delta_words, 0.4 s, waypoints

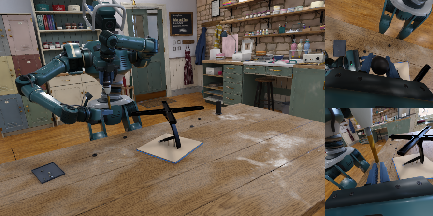R -279 300 1042, 57 21 80, 81 0 -58, 8. L -276 153 1056, -25 90 36, 83 1 56, 34. Base. Camera 515, -2 27 96, 100 6 0

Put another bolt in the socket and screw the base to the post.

R left 5 down 1 near 6 tipaway 0 open 26 L right 8 up 4 ccw 1 close 34 B500500500
